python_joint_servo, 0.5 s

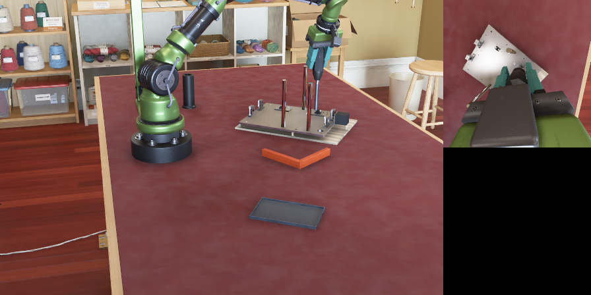R joints -20 41 -23 64 -112 -98 106, 509 149 188, -6 37 -93, 99 16 0, 37. Camera -162 -1522 617, 20 91 -37, 98 -22 -1
arm.servo_j([-0.350, 0.716, -0.401, 1.126, -1.963, -1.715, 1.850])
arm.gripper.move(0.037)

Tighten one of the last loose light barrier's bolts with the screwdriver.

arm.servo_j([-0.348, 0.717, -0.399, 1.124, -1.960, -1.719, 1.852])
arm.gripper.move(0.020)
